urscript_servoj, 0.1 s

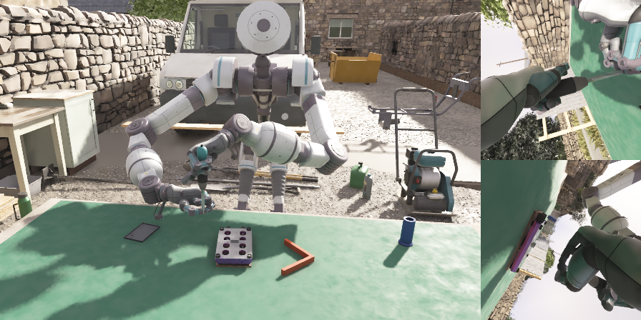R joints 76 48 -65 81 -11 44 -15, 843 -137 127, 82 58 -1, -57 82 7, 0, tips 26 48 134, 28 66 136, 9 55 82. L joints 83 15 -55 96 13 -54 -33, 904 -123 272, 90 19 -40, -22 97 -4, 0, tips 84 -119 97, 30 -39 89, 7 -40 73. Torso joints 426. Base. Camera 1922 126 689, -94 -12 -33, -13 99 0
servoj([1.3252, 0.8367, -1.1280, 1.4201, -0.1843, 0.7685, -0.2690]) # right
rq_move(255) # right
set_thumb([0.026, 0.048, 0.134]) # right
set_index([0.028, 0.066, 0.136]) # right
set_middle([0.009, 0.055, 0.082]) # right
servoj([1.4560, 0.2538, -0.9565, 1.6673, 0.2202, -0.9426, -0.5688]) # left
rq_move(255) # left
set_thumb([0.084, -0.119, 0.097]) # left
set_index([0.030, -0.039, 0.089]) # left
set_middle([0.007, -0.040, 0.073]) # left
set_torso([0.426])
set_base([0.000, 0.000, 0.0000])

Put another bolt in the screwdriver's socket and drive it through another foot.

servoj([1.3277, 0.8382, -1.1303, 1.4222, -0.1857, 0.7665, -0.2652]) # right
set_thumb([0.024, 0.051, 0.132]) # right
set_index([0.029, 0.062, 0.133]) # right
servoj([1.4615, 0.2554, -0.9566, 1.6738, 0.2241, -0.9508, -0.5731]) # left
set_thumb([0.083, -0.118, 0.098]) # left
set_index([0.031, -0.039, 0.083]) # left
set_middle([0.007, -0.045, 0.071]) # left
set_base([0.000, 0.000, -0.0002])
